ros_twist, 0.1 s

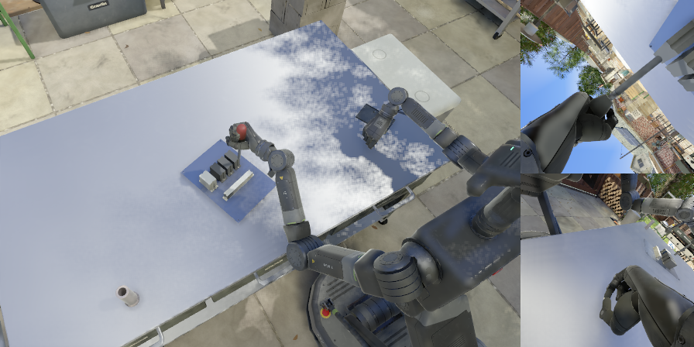R 500 -215 23, -6 5 -100, -31 95 6, 0, tips 18 38 106, 20 51 108, 7 45 64, -10 42 57, -22 41 52. L 691 363 231, 50 86 -4, -86 50 8, 0, tips 35 -63 103, 20 -36 70, 5 -35 70, -9 -31 65, -21 -29 63. Base. Camera 28 654 1244, 41 -28 -87, -50 -86 4

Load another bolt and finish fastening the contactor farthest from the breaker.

right_twist: {linear: {x: -0.033, y: 0.199, z: 0.083}, angular: {x: 0.41, y: -0.46, z: 0.45}}
right_gripper: {position: 0.000}
right_thumb: {thumb_x: 0.000, thumb_y: 0.000, thumb_z: 0.000}
right_index: {index_x: 0.000, index_y: 0.000, index_z: 0.000}
right_middle: {middle_x: 0.000, middle_y: 0.000, middle_z: 0.000}
right_ring: {ring_x: 0.000, ring_y: 0.000, ring_z: 0.000}
right_little: {little_x: 0.000, little_y: 0.000, little_z: 0.000}
left_twist: {linear: {x: 0.000, y: 0.000, z: 0.000}, angular: {x: 0.00, y: 0.00, z: 0.00}}
left_gripper: {position: 0.000}
left_thumb: {thumb_x: 0.000, thumb_y: 0.000, thumb_z: 0.000}
left_index: {index_x: 0.000, index_y: 0.000, index_z: 0.000}
left_middle: {middle_x: 0.000, middle_y: 0.000, middle_z: 0.000}
left_ring: {ring_x: 0.000, ring_y: 0.000, ring_z: 0.000}
left_little: {little_x: 0.000, little_y: 0.000, little_z: 0.000}
cmd_vel: {linear: {x: 0.000, y: 0.000}, angular: {z: 0.00}}
